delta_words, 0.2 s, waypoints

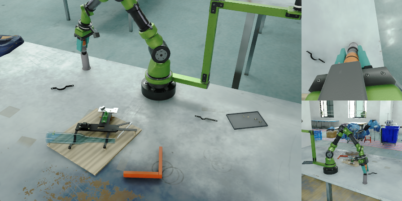R -366 657 1360, -28 95 15, 49 1 87, 35. Camera 787, 0 60 80, 100 0 0

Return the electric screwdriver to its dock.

R away 1 open 21
